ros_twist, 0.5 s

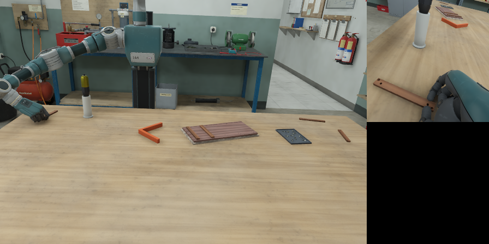R 450 -428 -4, -41 8 -91, 20 98 0, 3, tips 18 34 106, 18 60 107, 6 45 63, -10 43 56, -22 42 51. Base. Camera 1690 217 527, -92 3 -38, 1 100 4

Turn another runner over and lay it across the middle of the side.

twist: {linear: {x: 0.001, y: 0.003, z: 0.091}, angular: {x: -0.16, y: -0.56, z: -0.18}}
gripper: {position: 0.000}
thumb: {thumb_x: 0.001, thumb_y: 0.002, thumb_z: -0.001}
index: {index_x: 0.000, index_y: -0.004, index_z: -0.001}
middle: {middle_x: 0.000, middle_y: 0.000, middle_z: 0.000}
ring: {ring_x: 0.000, ring_y: 0.000, ring_z: 0.000}
little: {little_x: 0.000, little_y: 0.000, little_z: 0.000}
cmd_vel: {linear: {x: 0.000, y: 0.000}, angular: {z: 0.000}}
